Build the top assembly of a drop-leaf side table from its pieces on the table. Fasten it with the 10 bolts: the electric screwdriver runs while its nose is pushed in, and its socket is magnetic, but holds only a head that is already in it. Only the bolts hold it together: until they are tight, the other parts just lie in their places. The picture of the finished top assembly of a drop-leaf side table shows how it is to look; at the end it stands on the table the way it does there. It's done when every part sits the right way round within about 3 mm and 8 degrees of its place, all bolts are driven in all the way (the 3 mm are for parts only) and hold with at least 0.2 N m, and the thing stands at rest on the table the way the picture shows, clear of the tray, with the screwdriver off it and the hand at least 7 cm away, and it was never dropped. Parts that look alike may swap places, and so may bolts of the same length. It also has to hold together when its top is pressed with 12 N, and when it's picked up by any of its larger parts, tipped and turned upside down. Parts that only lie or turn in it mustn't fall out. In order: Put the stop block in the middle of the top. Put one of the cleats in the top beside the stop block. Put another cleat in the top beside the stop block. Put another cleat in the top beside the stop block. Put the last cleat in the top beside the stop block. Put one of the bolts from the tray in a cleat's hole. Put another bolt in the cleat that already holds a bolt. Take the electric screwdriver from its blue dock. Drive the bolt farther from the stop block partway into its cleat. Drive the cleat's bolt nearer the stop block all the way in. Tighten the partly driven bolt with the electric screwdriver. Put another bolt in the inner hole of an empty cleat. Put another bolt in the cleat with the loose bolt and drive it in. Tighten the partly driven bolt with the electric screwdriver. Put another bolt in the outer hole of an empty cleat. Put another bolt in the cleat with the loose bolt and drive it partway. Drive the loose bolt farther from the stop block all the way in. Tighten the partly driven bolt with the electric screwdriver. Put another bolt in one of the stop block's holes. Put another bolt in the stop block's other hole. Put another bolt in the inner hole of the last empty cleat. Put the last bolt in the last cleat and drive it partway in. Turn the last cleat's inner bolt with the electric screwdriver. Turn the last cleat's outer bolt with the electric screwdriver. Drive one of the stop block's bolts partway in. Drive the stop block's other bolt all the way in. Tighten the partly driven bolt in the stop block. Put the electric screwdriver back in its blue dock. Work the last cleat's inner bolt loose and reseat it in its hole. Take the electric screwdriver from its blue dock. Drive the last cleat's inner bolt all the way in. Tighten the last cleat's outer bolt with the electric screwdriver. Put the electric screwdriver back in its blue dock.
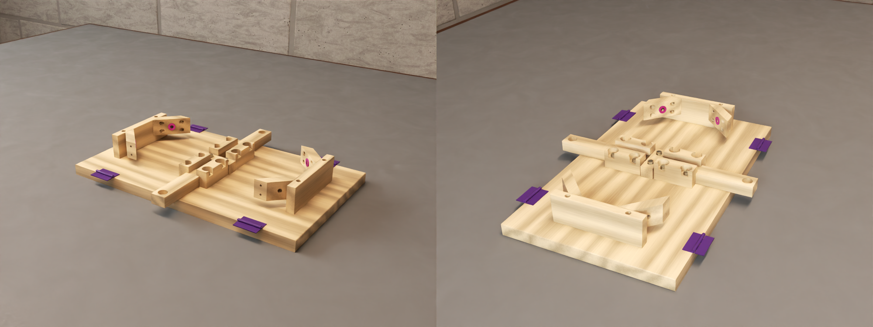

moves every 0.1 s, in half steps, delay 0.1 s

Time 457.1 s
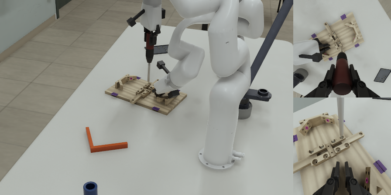C531 R522716624466571561587500549011e582597651 L510665642500600502451498587034e551588544

L500502500
L500502500
L500502500
L500502500
hold
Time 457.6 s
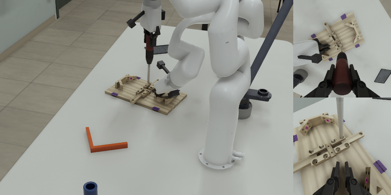C531 R522716624466571561587500549011e582597651 L510666642500600502451498587034e550588544

L500502500
hold
L502500499
hold
hold
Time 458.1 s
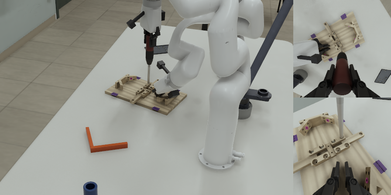C531 R522716624466571561587500549011e582597651 L511667642500600502451498587034e551588544

L500498500
L499502498
L499508498
L499510498
hold
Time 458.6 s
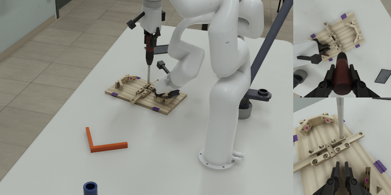C531 R522716624466571561587500549011e582597651 L511667642500600502451498587034e550588544

L501510497
L501512496
L501514496
hold
hold
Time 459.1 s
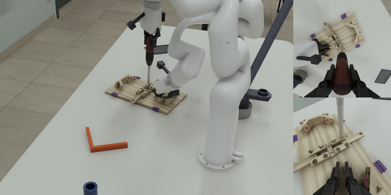C531 R522716624466571561587500549011e582597651 L511667642500600502451498587034e551588544

L501512497
hold
L501512497
hold
hold
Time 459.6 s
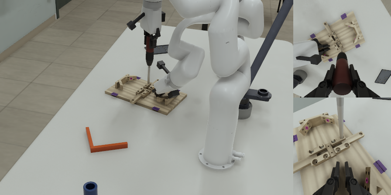C531 R522716624466571561587500549011e582597651 L511668642500600502451498587034e551588544

L501512496
hold
hold
L501512497
hold
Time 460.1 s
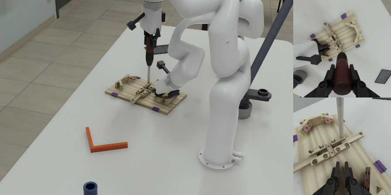C531 R522716624466571561587500549011e582597651 L511668642500600502451498587034e551588544

hold
L501512496
hold
hold
L499512498
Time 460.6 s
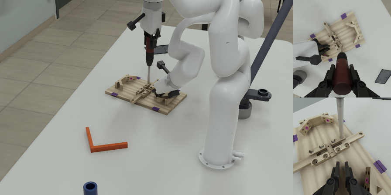C531 R522716624466571561587500549011e582597651 L511668642500600502451498587034e551588544

hold
hold
L501512496
hold
hold
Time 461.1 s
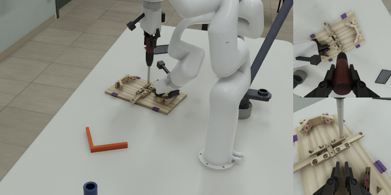C531 R522716624466571561587500549011e582597651 L511668642500600502451498587034e551588544

hold
hold
hold
L501512496
hold
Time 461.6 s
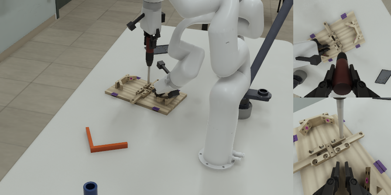C531 R522716624466571561587500549011e582597651 L511668642500600502451498587034e551588544

L501512496
L501512496
hold
hold
L501512496
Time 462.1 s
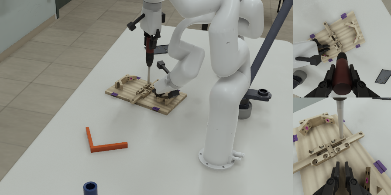C531 R522716624466571561587500549011e582597651 L511668642500600503451497587034e551588543

L501514497
hold
hold
L501512496
hold
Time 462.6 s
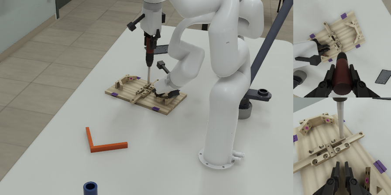C531 R522716624466571561587500549011e582597651 L511669642499600503451498587034e551588544

hold
hold
L501514496
hold
hold
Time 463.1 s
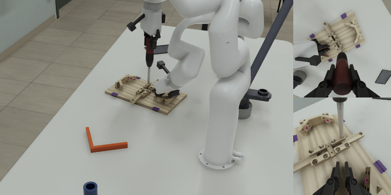C531 R522716624466571561587500549011e582597651 L511669642499600503451497587034e551588543

hold
hold
hold
hold
hold
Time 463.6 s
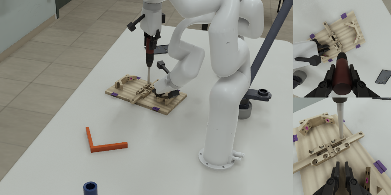C531 R522716624466571561587500549011e582597651 L511669642499600503451497587034e551588543

hold
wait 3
L501514496
hold
hold
hold
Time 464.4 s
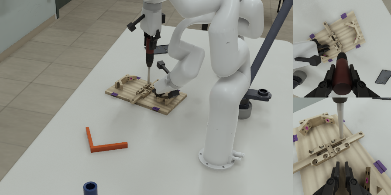C531 R522716624466571561587500549011e582597651 L511669642499600503451497587034e551588544

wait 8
L501508497
L501502497
L499500498
L499500498
L497498499
L498496501
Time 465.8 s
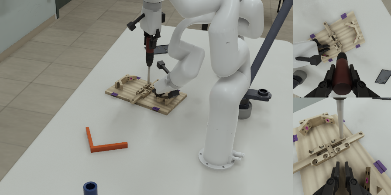C531 R522716624466571561587500549011e582597651 L511668642500600503451498587034e551588544

L498494501
L500492500
L500490500
L500486500
L499484503
